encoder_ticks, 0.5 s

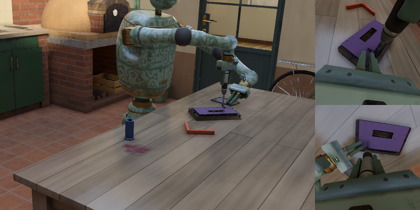R joints 107 5 -104 73 -108 96 -119, 535 7 177, 0 0 -100, -41 -91 0, 31. L joints 77 17 -87 45 -68 81 -121, 567 27 63, -22 -79 -58, -96 28 0, 12. Torso joints 280. Base. Camera 1324 -1947 692, -50 81 -30, 84 54 5
3266,2106,867,2878,823,3135,698,31,2920,2236,1058,2561,1274,2969,675,12,280,0,0,2048

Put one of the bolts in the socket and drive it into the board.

3261,2106,866,2879,820,3129,703,21,2920,2235,1058,2559,1274,2969,674,12,280,0,0,2048
